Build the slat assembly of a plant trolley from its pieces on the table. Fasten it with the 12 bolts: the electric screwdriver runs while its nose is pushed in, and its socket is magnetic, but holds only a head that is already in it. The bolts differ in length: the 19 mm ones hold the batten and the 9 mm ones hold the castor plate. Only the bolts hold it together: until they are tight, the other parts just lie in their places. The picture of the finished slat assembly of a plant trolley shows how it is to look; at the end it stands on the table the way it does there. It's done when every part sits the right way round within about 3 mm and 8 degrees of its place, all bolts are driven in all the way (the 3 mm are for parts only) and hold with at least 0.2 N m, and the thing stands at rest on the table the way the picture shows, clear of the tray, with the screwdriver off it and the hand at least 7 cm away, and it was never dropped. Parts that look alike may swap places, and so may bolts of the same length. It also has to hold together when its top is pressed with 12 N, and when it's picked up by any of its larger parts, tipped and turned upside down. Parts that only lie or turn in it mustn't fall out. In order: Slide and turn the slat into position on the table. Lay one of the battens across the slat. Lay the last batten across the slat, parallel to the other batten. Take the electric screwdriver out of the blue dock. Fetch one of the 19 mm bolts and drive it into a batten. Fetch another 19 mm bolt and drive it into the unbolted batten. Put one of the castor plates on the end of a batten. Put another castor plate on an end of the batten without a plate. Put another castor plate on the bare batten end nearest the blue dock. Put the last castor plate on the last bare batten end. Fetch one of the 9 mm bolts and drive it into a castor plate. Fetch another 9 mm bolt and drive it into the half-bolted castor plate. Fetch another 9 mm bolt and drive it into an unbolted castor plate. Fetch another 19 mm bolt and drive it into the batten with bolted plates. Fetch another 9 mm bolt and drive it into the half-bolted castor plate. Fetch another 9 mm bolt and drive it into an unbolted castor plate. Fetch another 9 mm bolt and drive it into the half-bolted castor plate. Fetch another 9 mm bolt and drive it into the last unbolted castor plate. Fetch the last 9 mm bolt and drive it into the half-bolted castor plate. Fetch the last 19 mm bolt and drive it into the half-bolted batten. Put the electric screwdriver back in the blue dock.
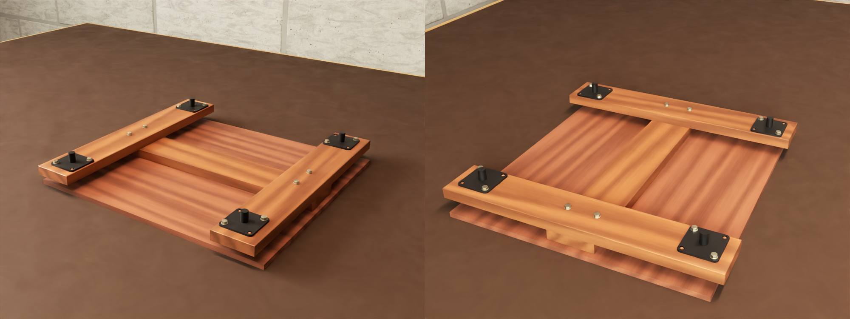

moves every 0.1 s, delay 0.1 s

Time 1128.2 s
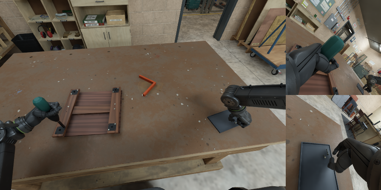C549 R615645329500600500593500464004t515527590i515551591m505536562r492534556l482532550e615551285 L420605326599501511511506401000t512463596i518477594m506467565r492468564l481469562e406619229

hold
hold
hold
hold
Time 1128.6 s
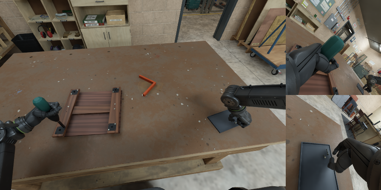C549 R615645329500600500593500464004t515527590i515551591m505536562r492534556l482532550e615551285 L420605326599501511511506401000t512463596i518477594m506467565r492468564l481469562e406619229

hold
hold
hold
hold
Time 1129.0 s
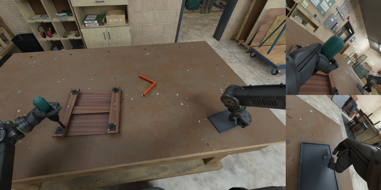C549 R615645329500600500593500464004t515527590i515551591m505536562r492534556l482532550e615551285 L420605326599501511511506401000t512463596i518478594m506467565r492468564l481469562e406619229

hold
hold
R499500500
R500503505500498499500
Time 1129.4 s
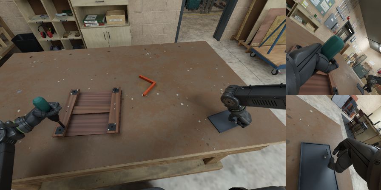C549 R615645329500600500593500464004t515527590i515551591m505536562r492534556l482532550e615551285 L420605326599501511511506401000t512463596i518478594m506467565r492468564l481469562e406619229

R502507509500497499500 Li504516485
R502510511500496500500 Li503516485
R502512510500496500500
R500512507e496510505
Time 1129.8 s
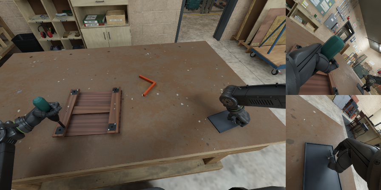C549 R616647332500600500594500467004t515527590i515551591m505536562r492534556l482532550e613552288 L421605326599501511511506401000t512463596i518478594m506467565r492468564l481469562e406619229

R499510504 Le502502500
R499507501e500509500
R499503500 Le504499500
Re501504498
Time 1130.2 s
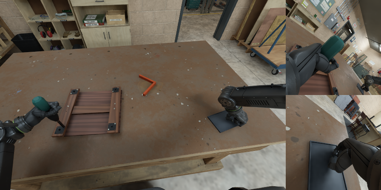C549 R616650333500600500595500469004t515527590i515551591m505536562r492534556l482532550e612553289 L421604326599501511511506401000t512463596i518478594m506467565r492468564l481469562e406619229

hold
hold
hold
Ri500500501 Li503516485
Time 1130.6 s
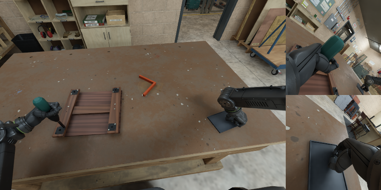C549 R616651333500600500595500469004t515527590i515551591m505536562r492534556l482532550e612555289 L420605326599501511511506401000t512463596i518478594m506467565r492468564l481469562e406619229

hold
hold
hold
R499500500i500501500
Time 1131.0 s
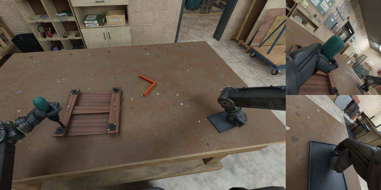C549 R616651333500600500595500469004t515527590i515551592m505536563r492534556l482532550e612555289 L421605326599501511511506401000t512463596i518478594m506467565r492468564l481469562e406619230

hold
hold
hold
Rt500501500i500499500
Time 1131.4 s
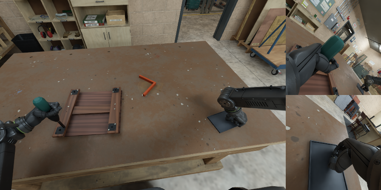C549 R616651333500600500595500469004t515527590i515552592m505536563r492534556l482532550e612556289 L421605326599501511511506401000t512463596i518478594m506467565r492468564l481469562e406619230

Rt500504498i500496498m500500498r500500498l500501499
Rt501506498i501494498m500500497l501500498 Li503516486
Ri501495498r500500497
Rt500503499m500500497l501500498
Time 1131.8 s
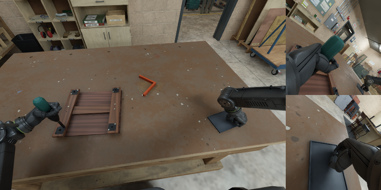C549 R616651333500600500595500469000t515531589i516548590m505536560r492534554l482533549e612556289 L421605326599501511511506401000t512463596i518477595m506467565r492468564l481469562e406619230

Rt500502499i500498499m500500497r500500498l500500498 Li504518483
Rt500502500i500498500r500500498l500500498
R499500499t500502500m500500497r500500498l500500498
Rt500503500i500497500r500500498
